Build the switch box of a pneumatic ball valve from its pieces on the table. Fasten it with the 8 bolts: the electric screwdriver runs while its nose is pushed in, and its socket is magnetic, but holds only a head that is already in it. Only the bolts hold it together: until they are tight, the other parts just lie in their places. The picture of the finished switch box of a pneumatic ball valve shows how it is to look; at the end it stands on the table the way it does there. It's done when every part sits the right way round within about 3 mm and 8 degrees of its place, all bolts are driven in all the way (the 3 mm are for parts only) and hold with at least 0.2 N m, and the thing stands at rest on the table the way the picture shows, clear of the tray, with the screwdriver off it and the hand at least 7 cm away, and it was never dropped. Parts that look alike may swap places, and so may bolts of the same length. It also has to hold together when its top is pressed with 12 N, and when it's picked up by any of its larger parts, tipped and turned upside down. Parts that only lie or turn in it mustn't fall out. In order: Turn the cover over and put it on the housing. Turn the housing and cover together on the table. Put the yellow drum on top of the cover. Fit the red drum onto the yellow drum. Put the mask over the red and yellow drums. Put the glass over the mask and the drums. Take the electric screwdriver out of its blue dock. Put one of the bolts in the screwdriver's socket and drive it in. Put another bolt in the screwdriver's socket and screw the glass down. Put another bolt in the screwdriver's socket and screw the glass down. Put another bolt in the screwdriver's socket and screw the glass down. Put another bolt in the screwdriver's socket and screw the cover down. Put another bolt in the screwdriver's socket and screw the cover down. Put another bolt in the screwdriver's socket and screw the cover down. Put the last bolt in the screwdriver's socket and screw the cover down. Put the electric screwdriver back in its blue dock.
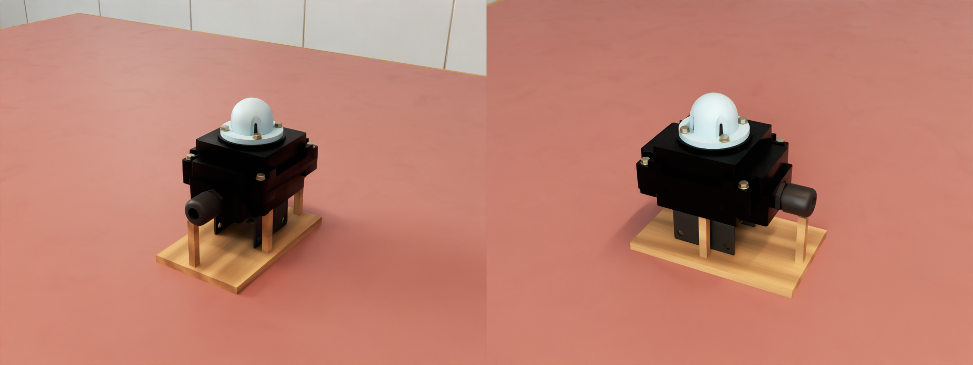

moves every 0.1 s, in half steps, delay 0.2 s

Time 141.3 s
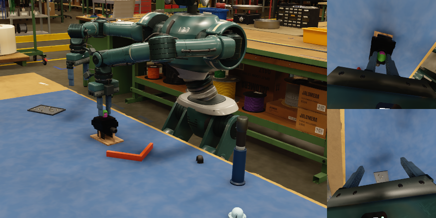C518 R414622700501600500461501408104e426573774 L447640644501600502576497565024e502568594

L498500501493488495500
L500500500492494496500
L500502500490506500500
L501502502491512505500
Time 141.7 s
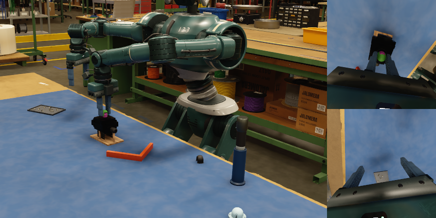C518 R414622700501600500461501408104e426573774 L447640644504600502572496569024e501568595

L501500502496512508500
L501502502502506509500
L503502500506494508500
L503502500510488502500
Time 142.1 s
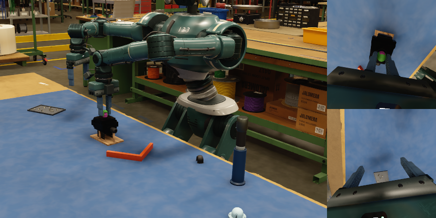C518 R414622700501600500461501408104e426573774 L447640644501600496576502565024e500566597

L501504502510488497500
L500504500506494495500
L500504500501502494500
L500504500497506497500
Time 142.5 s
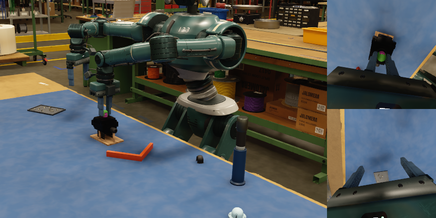C518 R414622700501600500461501408104e426573774 L447640644498600502572500569024e502567594

L500508500496506498500
hold
L501504502497502500500
hold
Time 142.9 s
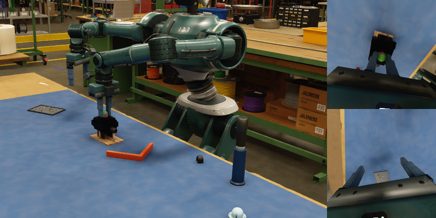C518 R414622700501600500461501408104e426573774 L447641644501600501574499567024e501568595

hold
hold
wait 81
L501504502500500500515
L501504502500500500510
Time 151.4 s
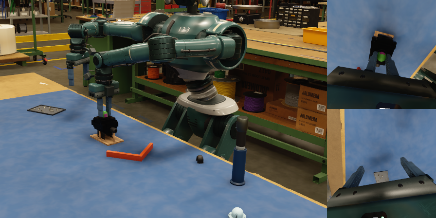C518 R414622700501600500461501408104e426573774 L447641644501600500575500567024e501568595

L500502500
hold
L499496498
L499490498
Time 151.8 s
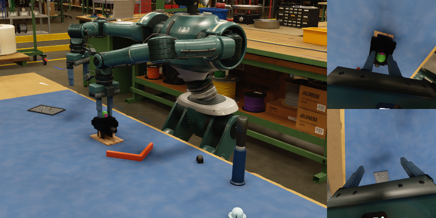C518 R414622700501600500461501408104e426573774 L447642644501600500575499566034e501568595

L500478500
L504460499500498500500
L514448492500494500500
L532446479500488500500
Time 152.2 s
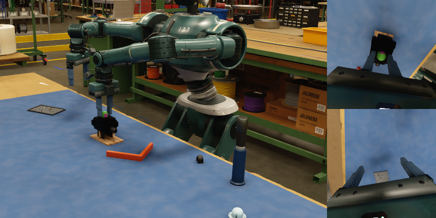C518 R414622700501600500461501408104e426573774 L447639644501600500575499566034e501567595

L555456466502482499508
L578470453500476500500
L593484446500472500500
L597496445500472500500
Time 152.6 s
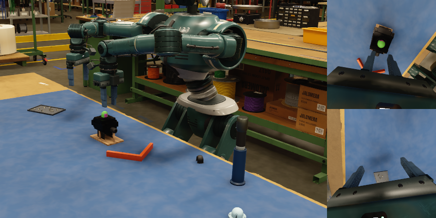C518 R414622700501600500461500408104e426573774 L453629640501600500569499572039e507561589

L597502445502472499500e590488443
L597510445500474497500
L596514446499474498500
L591518445499472498500
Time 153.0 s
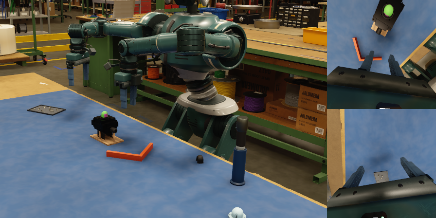C518 R414622700501600500461501408104e426573774 L473627629500600500553500585042e525557576

L592518442500472500500
L593522441500472500500
L595524442500474497500
L596524444500474497500
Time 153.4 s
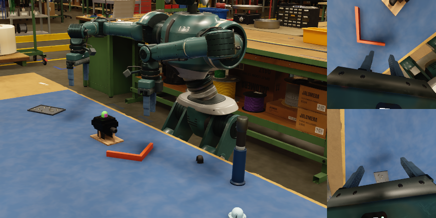C518 R414622700501600500461501408104e426572774 L493630617500600500535500594042e548559567

L594526445499474498500
L593530446500472500500
L591534447500472500500
L586542451499472498500
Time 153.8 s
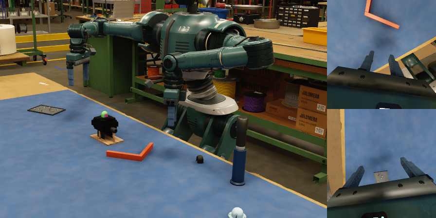C518 R414622700501600500461500408104e426572774 L514635604500600501516499599042e577565566

L574546458499476498500
L556552468500480500500
L538548477500484500500
L518534488
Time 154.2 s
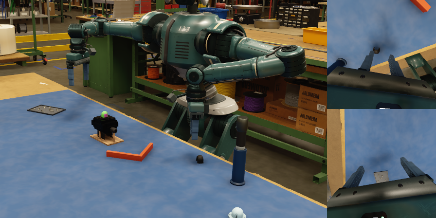C518 R414622700501600500461500408104e426572774 L532644594500600501496499600042e603572576

L503518495
L499508498
hold
hold
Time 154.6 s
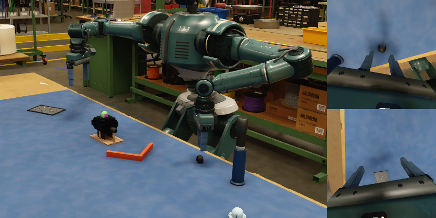C518 R414622700501600500461501408104e426572774 L537652591500600501489499599042e607573579

hold
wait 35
L500504500
L498510501500498500500
L497522500500496500500
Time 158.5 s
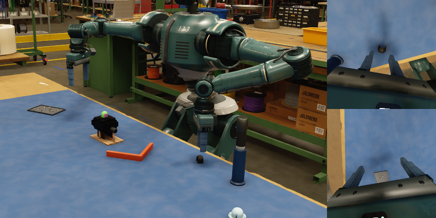C518 R414622700501600500461501408104e426572774 L537652591500600501489499599042e607573579

L497536500500496500500
L496542501500496500500
L496540501
L497532500
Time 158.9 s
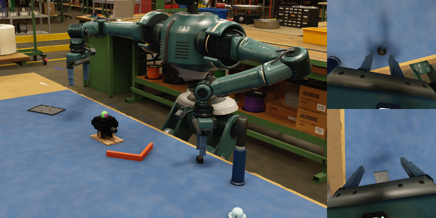C518 R414622700501600500461501408104e426572774 L536656591500600501487499599042e605573577

L502522499
L502512499
hold
hold
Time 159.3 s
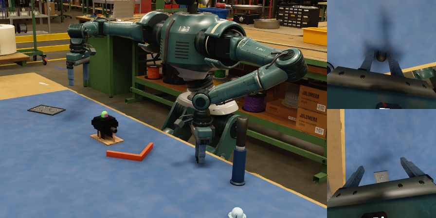C518 R414622700501600500461501408104e426572774 L536663591500600501486499599042e601574575

L500500500500500500460
L500500500500500500460
L500500500500500500463
hold
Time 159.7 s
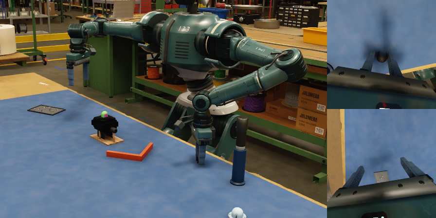C518 R414622700501600500461501408104e426572774 L536664591500600501486499599033e601574575

hold
L500496500
L498490501
L495472504498498501500
L491454508500496500500
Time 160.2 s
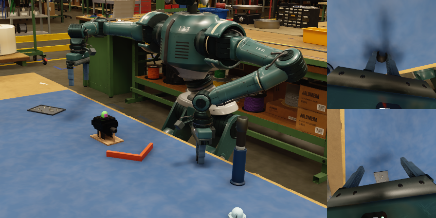C518 R414622700501600500461501408104e426572774 L536664591500600501486499599027e601574575

L473442517500492500500
L453438528500490500500
L435444537499486498500
L420450544500484500500
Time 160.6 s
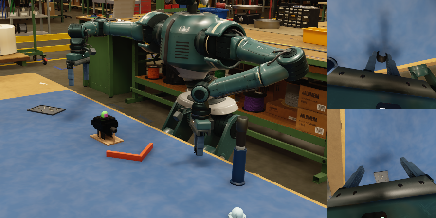C518 R414622700501600500461501408104e426572774 L533655593500600500483499599027e601573575

L410456551502484499500
L407458554502484499500
L407462557500482500500
L408464558501482502500
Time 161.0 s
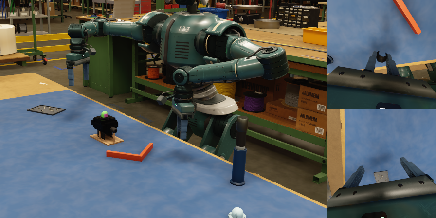C518 R414622700501600500461501408104e426572774 L517644602500600500473500596027e581571567

L410470557501484502500e373480507
Re500504500 L407474557500484500500
L405476558500482500500e382484528
Re500514500 L407478557500482500500
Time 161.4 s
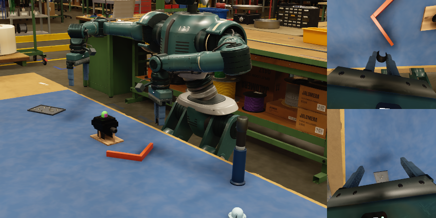C518 R414622700501600500461501408104e426571774 L498636614501600500461500592027e553568565

L404474554500484503500
L406480555500484503500
L404488556500484500500
L404492559500484500500
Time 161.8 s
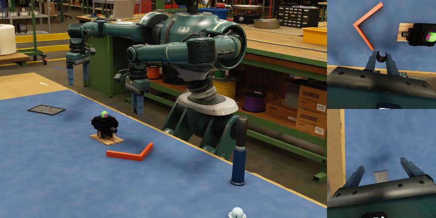C518 R414622700500600500461500408104e426573774 L478631626501600500449501586027e528564573

L410504554501484502500
L416516549500484503500
L435528537500488503500
L456536522501492502500
